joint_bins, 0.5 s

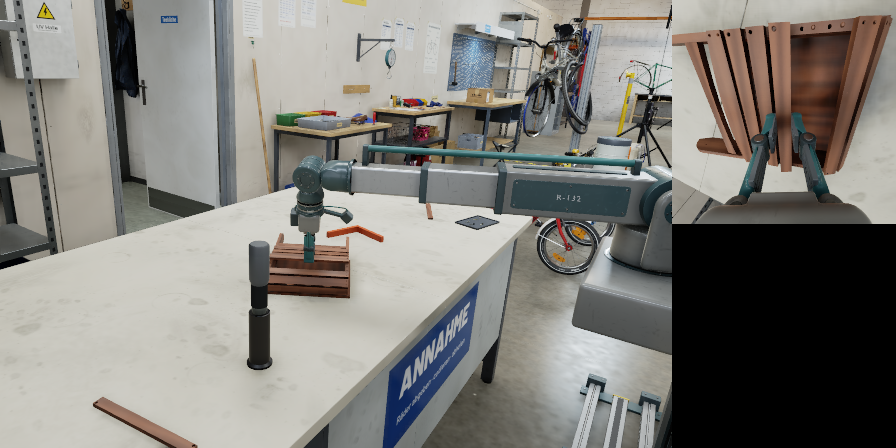R joints -19 88 138 138 -13 -85 -12, 773 198 69, 12 -19 -97, -52 82 -23, 18. Torso joints 580. Base. Camera 78 1148 540, 52 -80 -31, -83 -56 4

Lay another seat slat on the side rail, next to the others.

128 127 128 128 128 129 128 38 128 128 128 128
